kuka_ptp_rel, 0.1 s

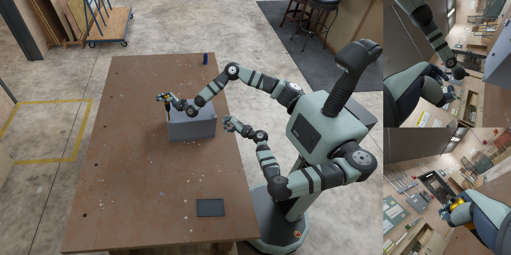R joints 109 48 29 79 4 74 52, 657 -528 389, 98 -18 11, -19 -98 8, 0, tips 13 34 101, 18 37 104, 4 31 101, -10 38 102. L joints 79 -2 69 109 -36 55 -143, 392 -255 348, 67 -47 -57, -8 72 -69, 6, tips 14 -26 91, 15 -53 92, 5 -37 62, -9 -34 55. Torso joints 823. Base. Camera 817 465 1251, -22 -63 -75, -94 33 0

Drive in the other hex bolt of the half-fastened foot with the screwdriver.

R: PTP_REL {A1 -0.15, A2 -0.04, A3 -0.07, A4 -0.09, A5 -0.10, A6 0.01, A7 0.08}
L: GRIP(5.9)
